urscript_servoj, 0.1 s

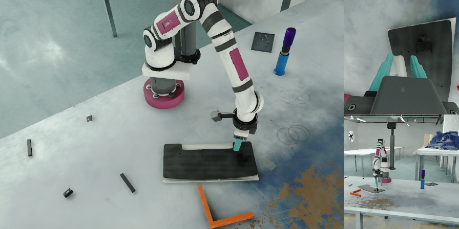R joints -49 41 99 -7 55 -58, 236 314 61, -16 -3 -99, 99 -5 -16, 36. Camera 812 264 857, -63 -18 -76, -21 98 -6
servoj([-0.8625, 0.7179, 1.7288, -0.1192, 0.9644, -1.0157])
rq_move(140)

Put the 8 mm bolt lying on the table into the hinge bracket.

servoj([-0.8474, 0.7366, 1.7661, 0.0025, 1.0950, -0.8803])
rq_move(163)
